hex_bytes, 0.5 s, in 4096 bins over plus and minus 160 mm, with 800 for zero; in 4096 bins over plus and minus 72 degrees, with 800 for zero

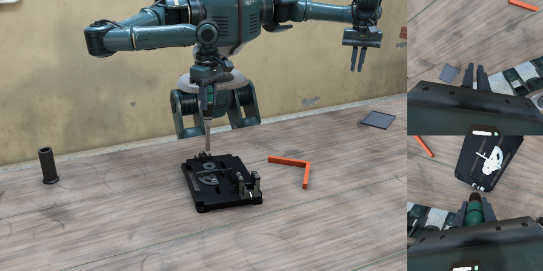R 12 442 1073, 1 100 -1, -61 -1 -79, 30. L 492 378 1225, 0 100 0, -95 0 30, 9. Base. Camera 655, 0 45 89, 100 0 0

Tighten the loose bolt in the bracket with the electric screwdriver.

7F87F78E6800800800FFF800800800800800800E98800800800
